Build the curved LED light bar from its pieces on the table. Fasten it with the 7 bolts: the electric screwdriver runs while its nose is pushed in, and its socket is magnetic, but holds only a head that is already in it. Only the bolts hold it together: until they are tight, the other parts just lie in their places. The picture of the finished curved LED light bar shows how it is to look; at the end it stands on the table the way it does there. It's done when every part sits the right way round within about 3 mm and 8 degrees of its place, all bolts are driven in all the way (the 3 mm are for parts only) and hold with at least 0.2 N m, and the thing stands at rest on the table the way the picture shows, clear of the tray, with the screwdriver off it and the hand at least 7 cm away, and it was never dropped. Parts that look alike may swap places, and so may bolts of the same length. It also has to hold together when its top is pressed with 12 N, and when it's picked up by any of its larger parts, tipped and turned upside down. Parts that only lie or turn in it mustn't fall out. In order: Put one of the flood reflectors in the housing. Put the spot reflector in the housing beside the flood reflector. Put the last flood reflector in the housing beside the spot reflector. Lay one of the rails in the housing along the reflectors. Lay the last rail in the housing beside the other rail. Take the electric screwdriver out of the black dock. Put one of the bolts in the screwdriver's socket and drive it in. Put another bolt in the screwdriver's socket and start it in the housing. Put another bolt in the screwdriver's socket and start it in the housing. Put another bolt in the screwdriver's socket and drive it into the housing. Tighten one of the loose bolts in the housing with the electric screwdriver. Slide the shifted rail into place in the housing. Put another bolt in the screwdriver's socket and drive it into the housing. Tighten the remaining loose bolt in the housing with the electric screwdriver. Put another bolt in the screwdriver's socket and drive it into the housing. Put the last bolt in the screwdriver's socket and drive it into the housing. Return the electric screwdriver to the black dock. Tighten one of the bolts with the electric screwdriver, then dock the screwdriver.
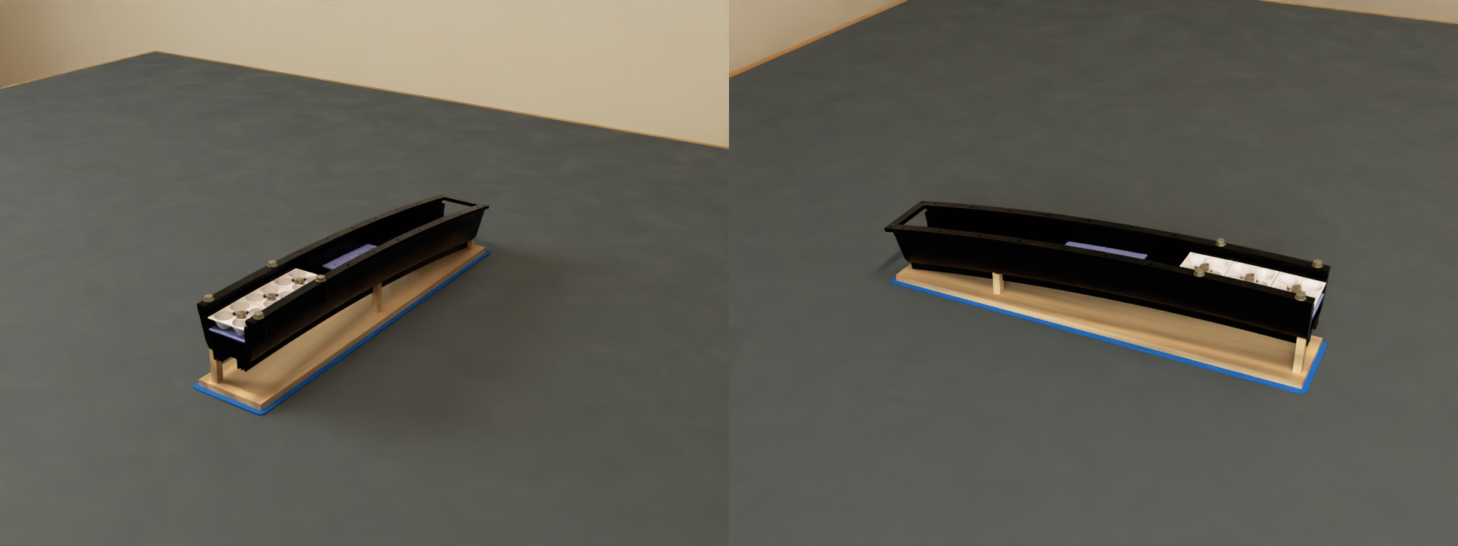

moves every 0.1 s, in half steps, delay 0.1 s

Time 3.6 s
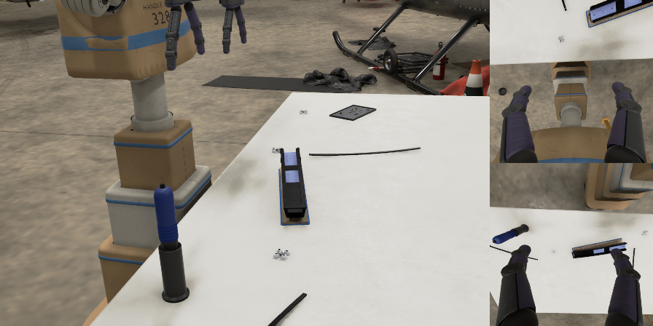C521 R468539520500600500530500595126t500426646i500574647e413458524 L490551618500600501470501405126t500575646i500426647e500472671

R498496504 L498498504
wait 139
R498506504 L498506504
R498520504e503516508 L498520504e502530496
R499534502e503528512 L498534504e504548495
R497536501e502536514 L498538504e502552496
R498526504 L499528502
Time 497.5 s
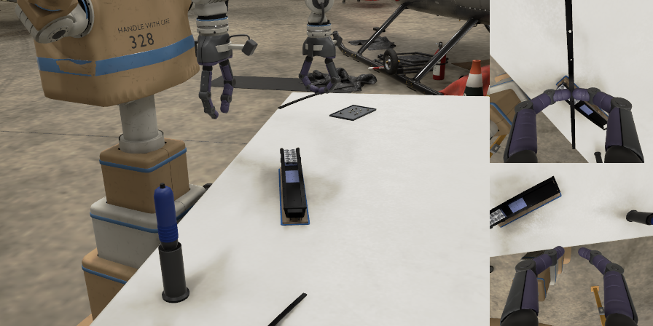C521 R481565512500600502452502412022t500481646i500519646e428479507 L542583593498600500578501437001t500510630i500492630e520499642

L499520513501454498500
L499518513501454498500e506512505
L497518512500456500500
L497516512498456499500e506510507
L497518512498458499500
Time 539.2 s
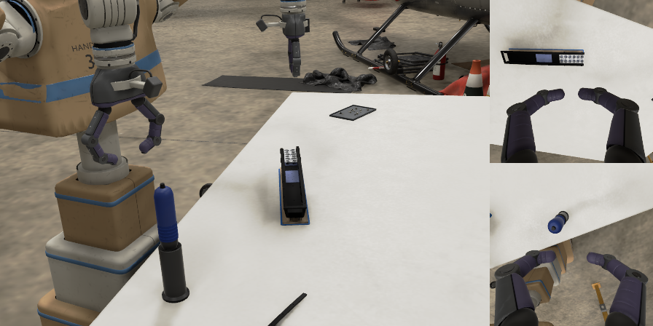C521 R451565449500600501435501424045t500469630i500530630e399482444 L524565578500600499497501600019t500518629i500483631e499484625

B500480572
B500479577
B500479574
B500480571
B500482565
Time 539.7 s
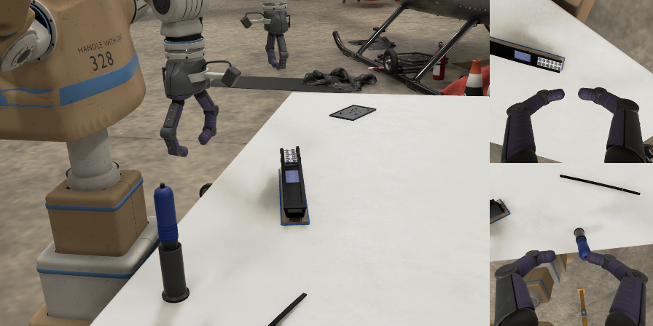C521 R476566456500600501457501410045t500469630i500530630e427482438 L514565599500600499471501596019t500518629i500483631e478484639

B500485554
B500489539
B500493526
hold
hold
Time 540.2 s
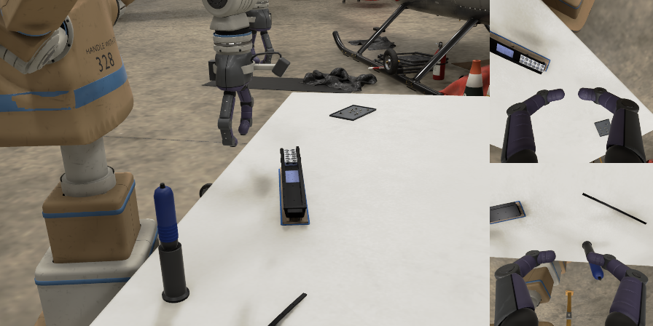C521 R492566464499600501473501404045t500469630i500530630e447482438 L505565612500600499455501589019t500518629i500483631e462484645

hold
hold
hold
hold
hold
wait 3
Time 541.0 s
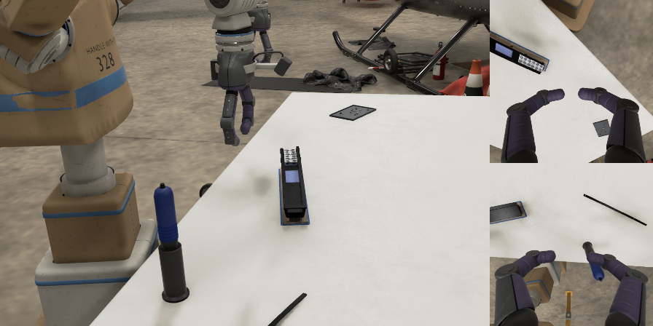C521 R492566464499600501473501404045t500469630i500530630e447482438 L504565612500600499455501589019t500518629i500483631e462484645

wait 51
Rt500501500i500499500
R498502495500506500500
R496510485500518500500t500502500
R496526465500536500500t500503500i500498500
R499542445500556500500t500505499i500495499
R498554431498572499500t500507498i500490497
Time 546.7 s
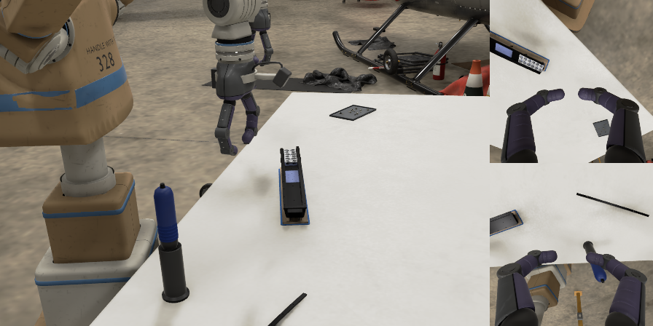C521 R492570459499600501456501410040t500472630i500528630e447484435 L504565612500600499455501589019t500518629i500483631e462484645

R498560427498580499500t500509497i500487495
R498562422498584499500
R499560420499582497500t500496502i500504503
R500562419498582499500t500495503
R499562420498584499500t500498502i500505504
